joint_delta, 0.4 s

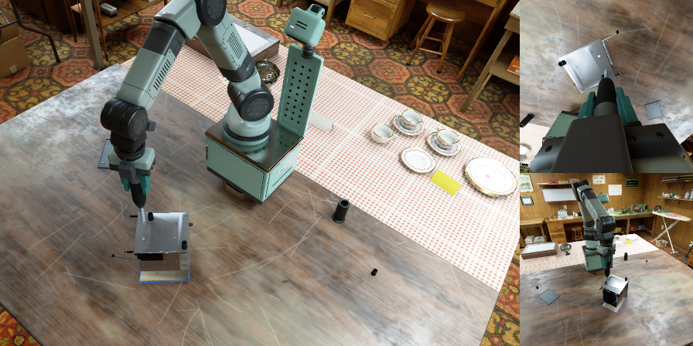R joints 31 22 38 103 -15 60 -16, 448 -41 353, 0 0 -100, 48 -88 0, 35. Camera 862 542 1198, -58 -33 -75, -59 80 10

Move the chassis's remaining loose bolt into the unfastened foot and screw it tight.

R521482527466510552491465
